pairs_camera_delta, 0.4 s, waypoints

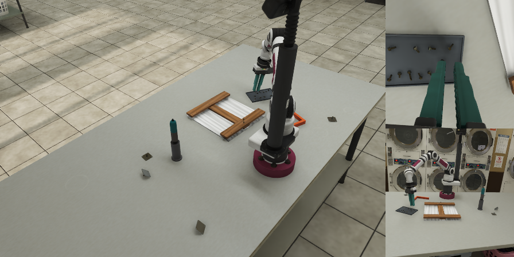R 338 -212 1701, -12 78 62, -97 4 -24, 11. Camera 975, -5 -78 -62

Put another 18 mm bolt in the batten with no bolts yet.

position x=+24 y=-20 z=+33 rotation rx=+7.1 ry=-3.4 rz=-12.1
